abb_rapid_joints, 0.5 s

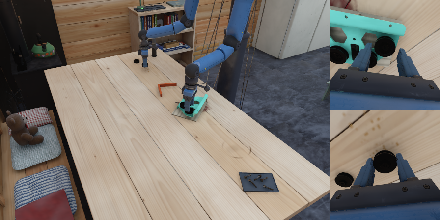R joints 23 3 77 1 -80 -4, 415 -357 47, 1 2 -100, 34 94 2, 49. L joints 12 3 81 0 -85 -66, 442 292 72, 0 0 -100, 81 58 0, 58. Torso joints 819. Base. Camera 1119 1223 891, -39 -70 -60, -88 48 1
T_ROB_R: MoveAbsJ [23.4,3.3,76.6,1.1,-80.1,-3.6], vmax, fine, tool0;
T_ROB_R: g_MoveTo 49.3;
T_ROB_L: MoveAbsJ [11.8,3.2,81.3,-0.2,-84.6,-66.2], vmax, fine, tool0;
T_ROB_L: g_MoveTo 57.6;
Set_torso [819.0];
Set_base [0.0,0.0,0.0];

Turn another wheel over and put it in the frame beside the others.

T_ROB_R: MoveAbsJ [24.7,6.3,78.4,24.1,-97.5,-1.7], vmax, fine, tool0;
T_ROB_R: g_MoveTo 40.4;
T_ROB_L: MoveAbsJ [12.2,2.1,89.1,20.0,-94.9,-66.5], vmax, fine, tool0;
T_ROB_L: g_MoveTo 65.3;
Set_base [-0.1,0.1,0.0];
